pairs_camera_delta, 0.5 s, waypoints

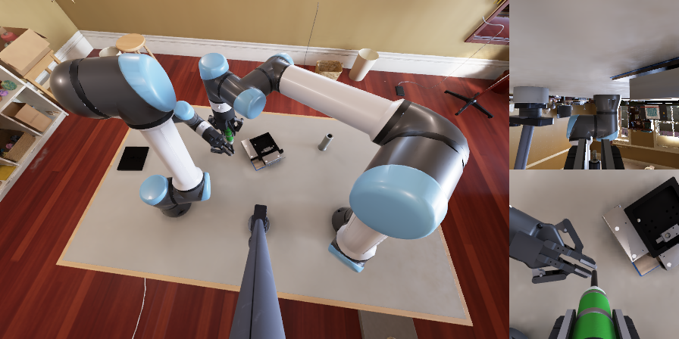R -108 -157 698, 0 40 92, 99 11 -5, 31. L -130 -95 868, 76 65 3, 60 -72 34, 12. Camera 842, 0 -42 -91

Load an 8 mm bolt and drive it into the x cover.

R: position x=+1 y=-9 z=-19 rotation rx=+0.5 ry=+0.0 rz=+0.0 grip=-31 | L: position x=+0 y=+1 z=+1 rotation rx=+0.2 ry=+0.3 rz=-0.2
